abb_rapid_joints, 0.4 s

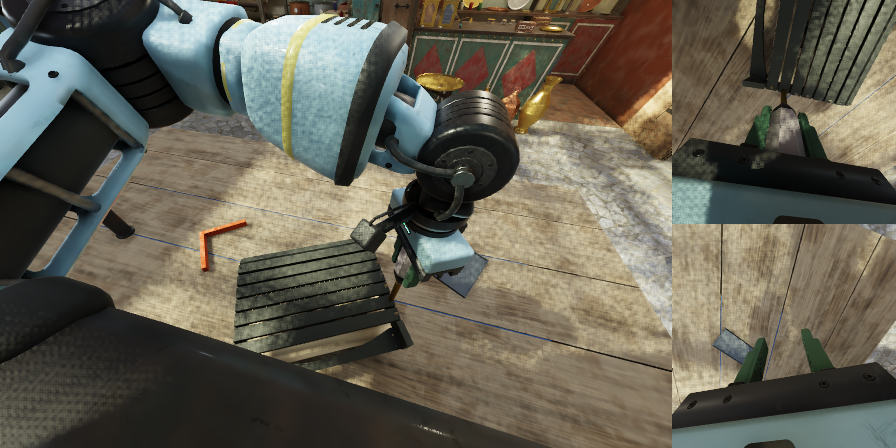R joints 95 74 -48 108 -89 112 -86, 432 -441 257, -1 0 -100, -89 -46 1, 46. L joints 137 8 -99 105 -72 79 32, 383 -40 232, 0 0 -100, 89 46 0, 34. Torso joints 403. Base. Head 15 50. Camera 190 20 544, 62 17 -77, 26 -97 0
T_ROB_R: MoveAbsJ [95.4,74.2,-48.4,108.0,-88.8,111.8,-85.8], vmax, fine, tool0;
T_ROB_R: g_MoveTo 46.2;
T_ROB_L: MoveAbsJ [137.4,7.5,-98.6,105.5,-71.7,79.4,32.1], vmax, fine, tool0;
T_ROB_L: g_MoveTo 33.7;
Set_torso [403.4];
Set_base [0.0,0.0,0.0];
Set_head [14.9,50.1];

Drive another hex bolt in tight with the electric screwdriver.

T_ROB_R: MoveAbsJ [95.4,74.3,-48.5,108.1,-88.8,111.8,-85.7], vmax, fine, tool0;
T_ROB_L: MoveAbsJ [138.4,8.3,-97.4,104.8,-70.4,80.8,31.0], vmax, fine, tool0;
T_ROB_L: g_MoveTo 0.5;
Set_base [0.0,0.1,0.0];
